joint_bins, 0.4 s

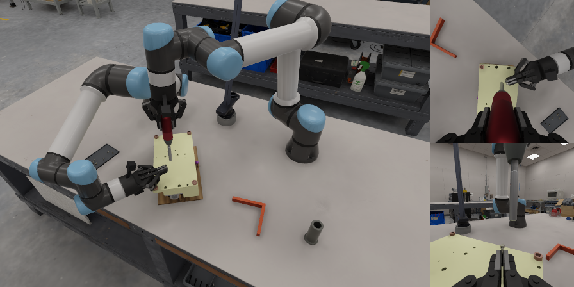R joints 12 58 51 22 48 1, 542 -12 150, -87 50 -4, 50 87 1, 2. L joints 29 9 78 92 90 68, 505 26 367, 7 -4 -100, 64 -77 7, 34. Camera 1021 484 911, -63 -35 -69, -46 89 -2

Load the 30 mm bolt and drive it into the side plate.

128 128 128 128 128 128 0 132 132 128 132 128 132 71
